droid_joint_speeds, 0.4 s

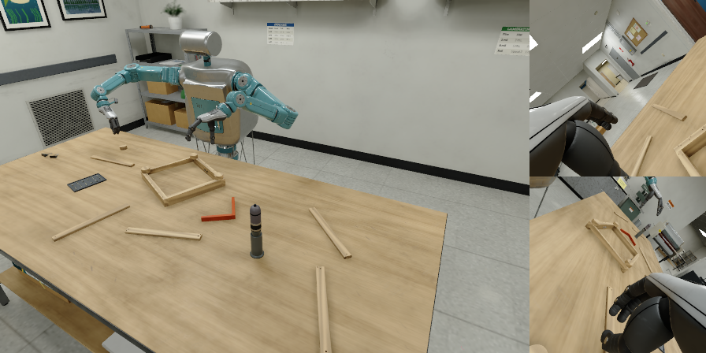R joints 119 83 -119 95 131 -58 -78, 464 -399 132, 11 5 -99, 31 95 8, 22, tips 17 32 122, 23 69 124, 6 70 123. L joints 44 65 -14 116 64 -57 15, 571 321 262, 40 -14 -91, -85 31 -42, 96, tips 15 12 123, 21 -106 124, 4 -106 125. Torso joints 231. Base. Camera 1477 1157 761, -75 -45 -49, -50 86 -2

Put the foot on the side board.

[-0.28, -0.22, -0.04, -0.35, 0.10, -0.39, -0.69, 0.42, -0.002, -0.040, 0.007, 0.002, 0.023, 0.003, 0.000, 0.021, 0.004, 0.00, 0.00, 0.00, 0.00, 0.00, 0.00, 0.00, 0.00, 0.000, 0.000, 0.000, 0.000, 0.000, 0.000, 0.000, 0.000, 0.000, 0.000, 0.000, 0.000, 0.000]
